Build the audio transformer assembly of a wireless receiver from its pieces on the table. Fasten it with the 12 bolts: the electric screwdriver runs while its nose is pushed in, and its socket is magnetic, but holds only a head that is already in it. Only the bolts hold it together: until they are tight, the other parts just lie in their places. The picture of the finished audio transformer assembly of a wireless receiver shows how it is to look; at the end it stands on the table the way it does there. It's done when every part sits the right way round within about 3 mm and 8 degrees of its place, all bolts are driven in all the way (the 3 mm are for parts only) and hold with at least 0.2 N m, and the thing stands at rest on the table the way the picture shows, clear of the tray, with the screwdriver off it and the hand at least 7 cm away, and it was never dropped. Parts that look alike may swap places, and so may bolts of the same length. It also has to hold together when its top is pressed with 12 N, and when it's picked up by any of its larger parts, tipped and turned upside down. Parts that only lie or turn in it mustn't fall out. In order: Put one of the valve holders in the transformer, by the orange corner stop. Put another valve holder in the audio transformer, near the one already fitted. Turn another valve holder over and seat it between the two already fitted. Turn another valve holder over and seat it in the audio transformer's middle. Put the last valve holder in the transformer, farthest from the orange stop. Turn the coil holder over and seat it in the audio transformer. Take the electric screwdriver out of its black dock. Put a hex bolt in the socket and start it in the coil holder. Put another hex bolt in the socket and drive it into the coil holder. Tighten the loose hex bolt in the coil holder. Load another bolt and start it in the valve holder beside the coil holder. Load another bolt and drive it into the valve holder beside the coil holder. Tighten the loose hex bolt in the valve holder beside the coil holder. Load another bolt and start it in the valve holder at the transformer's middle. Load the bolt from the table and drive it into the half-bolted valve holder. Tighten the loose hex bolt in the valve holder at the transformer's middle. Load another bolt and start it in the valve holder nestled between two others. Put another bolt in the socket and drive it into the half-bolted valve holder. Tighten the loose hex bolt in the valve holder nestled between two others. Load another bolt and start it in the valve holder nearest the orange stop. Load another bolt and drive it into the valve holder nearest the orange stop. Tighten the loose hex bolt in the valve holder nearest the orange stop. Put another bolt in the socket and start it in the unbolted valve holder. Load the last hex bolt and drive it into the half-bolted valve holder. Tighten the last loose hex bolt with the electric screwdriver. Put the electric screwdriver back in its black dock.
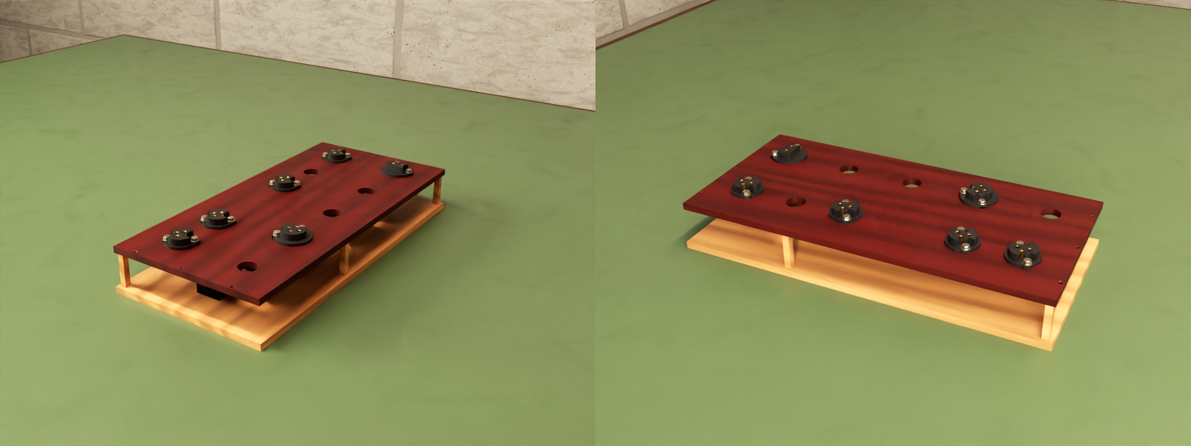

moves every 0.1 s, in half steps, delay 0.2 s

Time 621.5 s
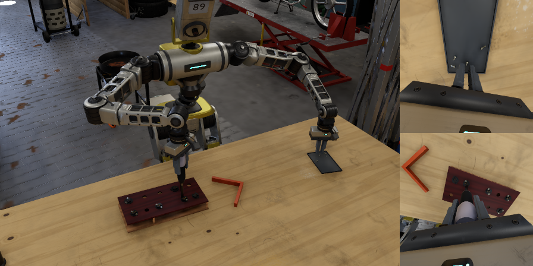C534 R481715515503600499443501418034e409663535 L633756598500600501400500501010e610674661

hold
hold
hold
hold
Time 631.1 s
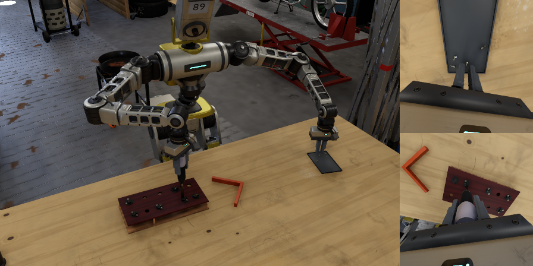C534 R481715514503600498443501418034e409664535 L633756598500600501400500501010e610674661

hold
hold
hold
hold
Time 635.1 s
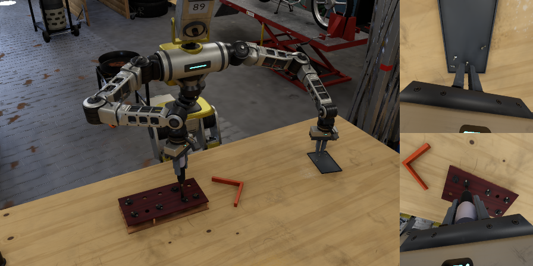C534 R480715514505600499448502414034e408664535 L633756598500600501400500501010e610674661

hold
R498488505
R499486507
R498484505
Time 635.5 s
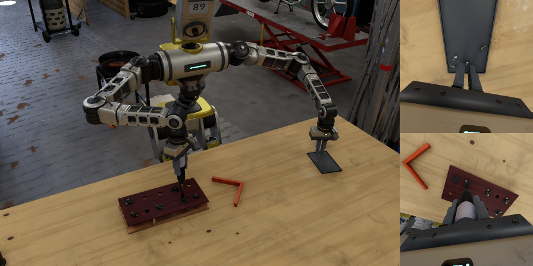C534 R480715514505600499449502414034e408664535 L633756598500600501400500501010e610674661

R498484505
hold
R496484504
hold
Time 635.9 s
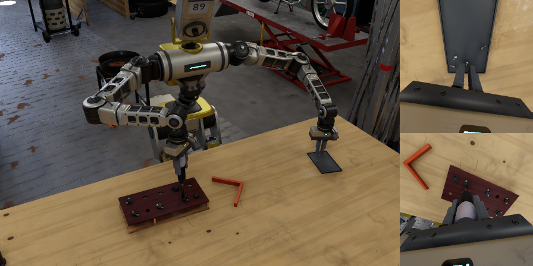C534 R481715514505600499449502414034e408664535 L633756598500600501400500501010e610674661

hold
hold
hold
hold
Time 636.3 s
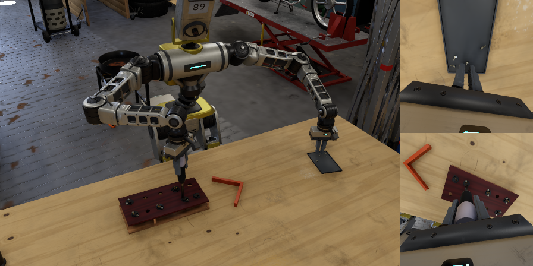C534 R481715514506600499449502414034e408664535 L633756598500600501400500501010e610674661

hold
hold
hold
hold
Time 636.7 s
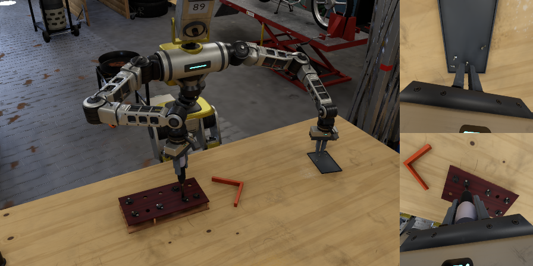C534 R481715514505600499449502414034e408664535 L633756598500600501400500501010e610674661

hold
hold
hold
hold
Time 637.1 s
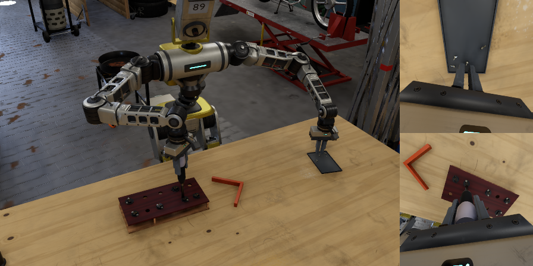C534 R481715514505600499448502414034e408664535 L633756598500600501400500501010e610674661

hold
hold
hold
hold
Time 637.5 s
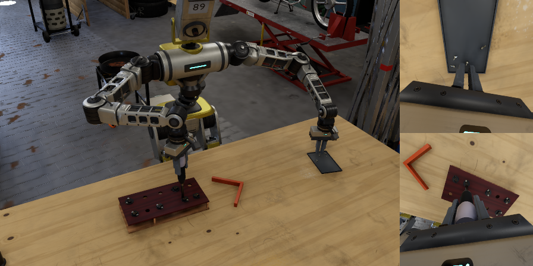C534 R481715514505600499449502414034e408664535 L633756598500600501400500501010e610674661

hold
hold
hold
hold
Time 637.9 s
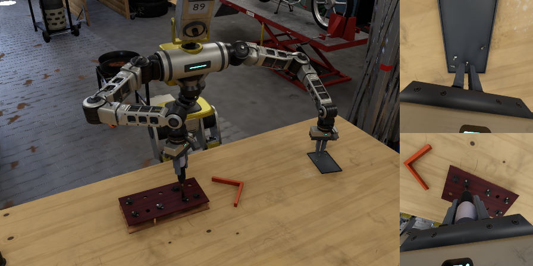C534 R481715514506600499448502414034e408664535 L633756598500600501400500501010e610674661

hold
hold
hold
hold
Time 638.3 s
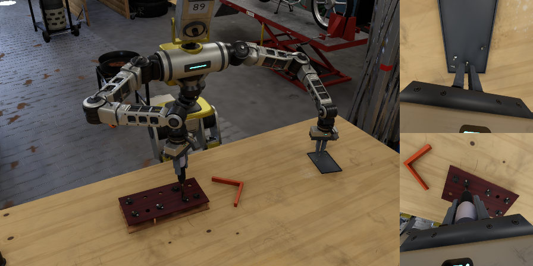C534 R481715514506600499449502414034e408664535 L633756598500600501400500501010e610674661

hold
hold
hold
hold
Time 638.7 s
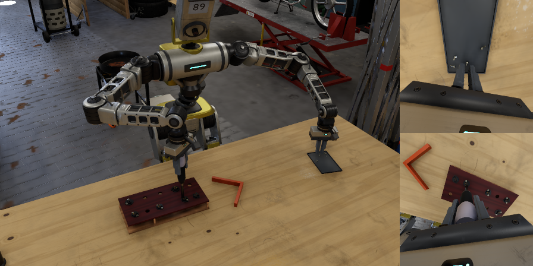C534 R481715514505600499449502414034e408664535 L633756598500600501400500501010e610674661

hold
hold
hold
hold
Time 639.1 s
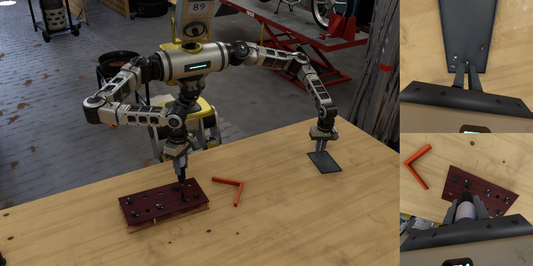C534 R481715514505600499448502414034e408664535 L633756598500600501400500501010e610674661

hold
hold
hold
hold
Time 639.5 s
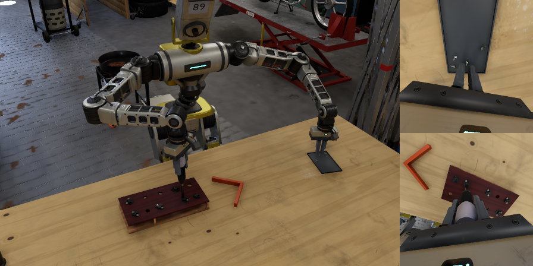C534 R481715514506600499449502414034e408664535 L633756598500600501400500501010e610674661

hold
hold
hold
hold
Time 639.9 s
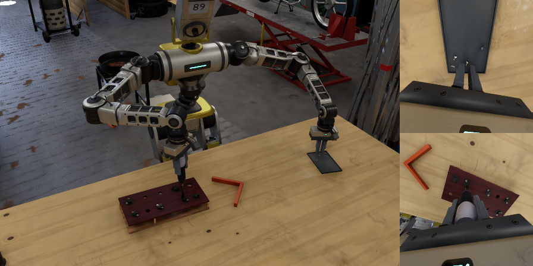C534 R481715514505600499448502414034e408664535 L633756598500600501400500501010e610674661

hold
hold
hold
hold
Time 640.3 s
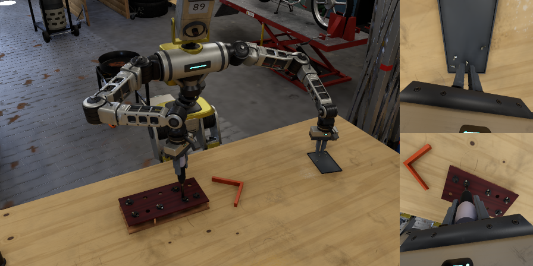C534 R481715514506600499449502414034e408664535 L633756598500600501400500501010e610674661

hold
hold
hold
hold
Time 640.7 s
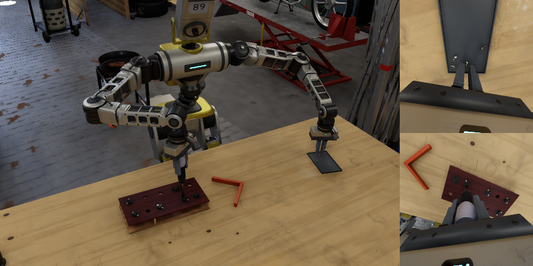C534 R481715514506600499449502414034e408664535 L633756598500600501400500501010e610674661

hold
hold
hold
hold
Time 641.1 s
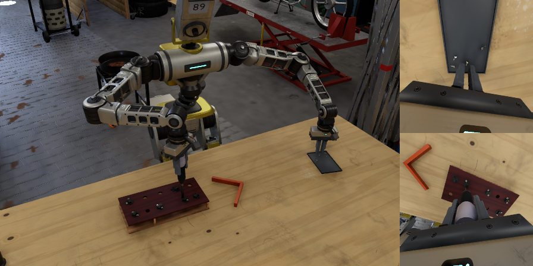C534 R481715514505600499448502414034e408664535 L633756598500600501400500501010e610674661

hold
hold
hold
hold
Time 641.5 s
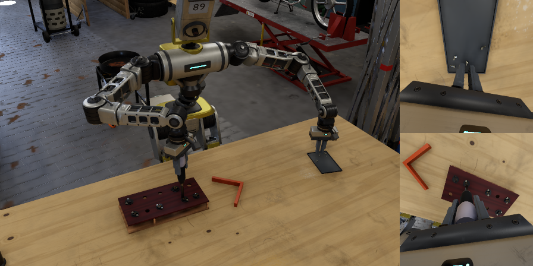C534 R481715514505600499449502414034e408664535 L633756598500600501400500501010e610674661

hold
hold
hold
hold
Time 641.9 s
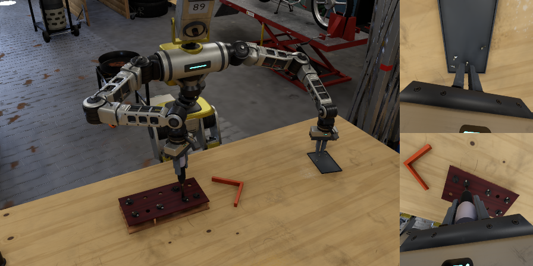C534 R481715514506600499449502414034e408664535 L633756598500600501400500501010e610674661

hold
hold
hold
hold
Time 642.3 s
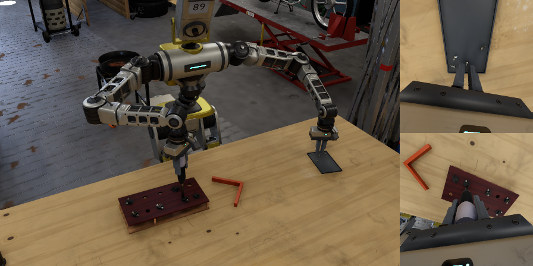C534 R481715514505600499449502414034e408664535 L633756598500600501400500501010e610674661

hold
hold
L498490505
R497486508 L500486504
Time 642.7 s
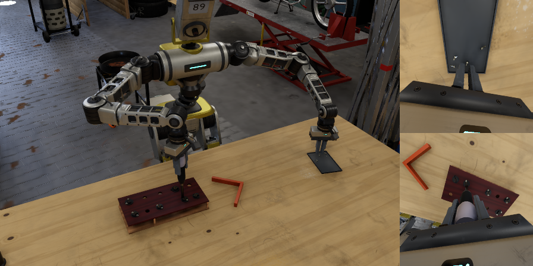C534 R481715514505600499449502414034e408664535 L633756598500600501400500501010e610674661

L496478502
R496488506 L488470499498502501500
R496490504 L475464495497506504490
R496490504 L455466487495510507500
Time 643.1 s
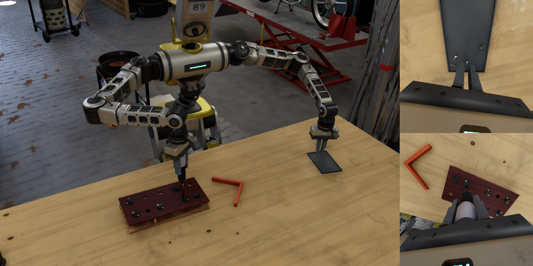C534 R481715514505600499448502414034e408664535 L633754597500600501400500502010e610673661

R496492506 L437470478494512510500
L420476471493516513500
R498492505 L407480462489518514500
L402484455488520515500
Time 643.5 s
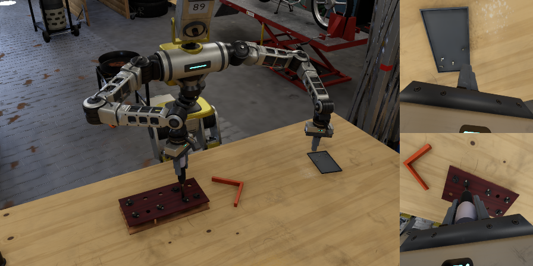C534 R481715514506600499449502414034e408664535 L623749593494600498401494509000e611672662

L401488454488520515500
L402488453488520515500
L403486455488522515500
L402486455485522514500
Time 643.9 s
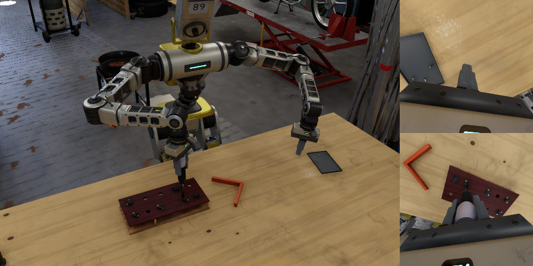C534 R481715514505600499449502414034e408664535 L602747582482598491404485525000e610675658

R496492506 L400486456485520514500
L401486458485518514500
L403484459484518513500
L405486458482520513500
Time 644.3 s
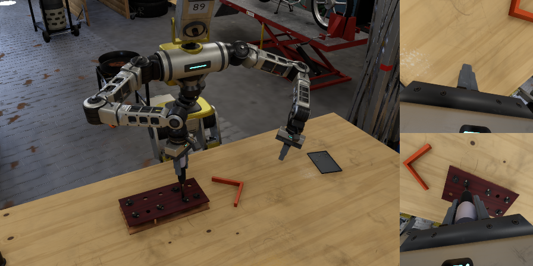C534 R481715514505600499449502414034e408664535 L581746571470594486412478542000e609681651

L405486458482520513500e487522457
L405486458481518512500
L407484457481518512500
L406486455481518512500
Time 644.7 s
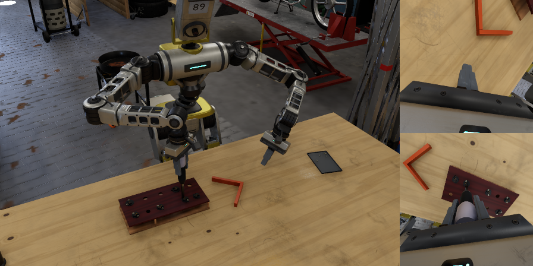C534 R481715514505600499449502414034e408664535 L560745561458588480421476557000e606687642

L407486453479516511500
L406486455479516511500
L405486458479516511500
L404486461479516511500
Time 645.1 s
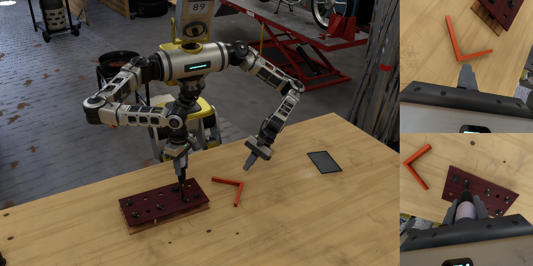C534 R481715514505600499449502414034e408664535 L540743550448581474432478570000e601693631

L405486463479516511500
L409484461478514509500
L408482459478514509500
L406484460476514510500
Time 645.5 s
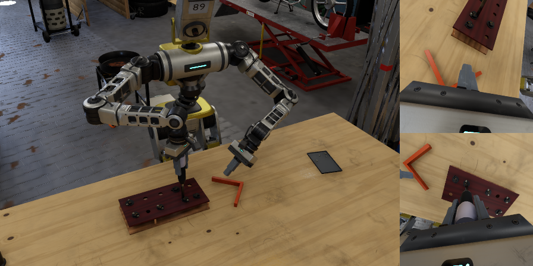C534 R481715514505600499448502414034e408664535 L520741540438572469443485580000e592700621

L407488462478512509500
L414492467481510507500
L423496472485508505500
L434502475488504504500
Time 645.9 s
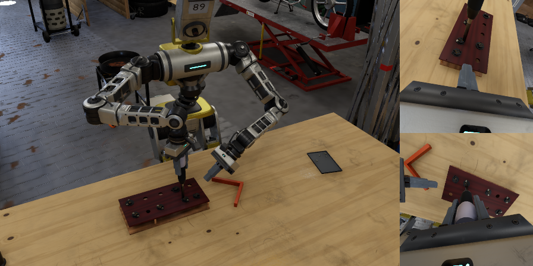C534 R481715514505600499449502414034e408664535 L500740530430562465452494587000e581705611

L445506480492502502500
L463510489
L475510495
L485506496
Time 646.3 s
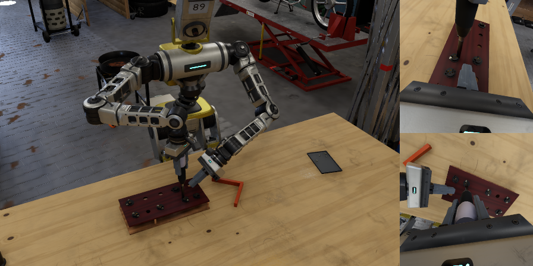C534 R481715514505600499449502414034e408664535 L487742524427558464455499589000e570707604

L488500499
hold
hold
hold
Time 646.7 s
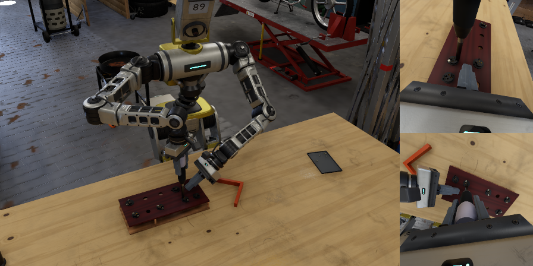C534 R481715514505600499449502414034e408664535 L484744523427558464455499589000e566708603

hold
hold
hold
hold
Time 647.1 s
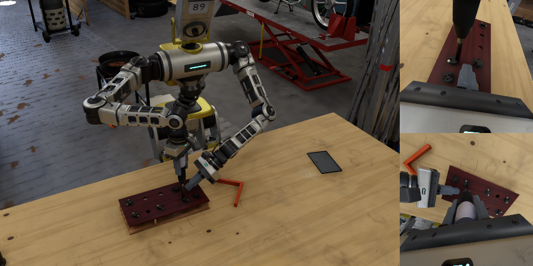C534 R481715514505600499449502414034e408664535 L484744523427558464455499589000e566708603

hold
hold
L497496504
hold
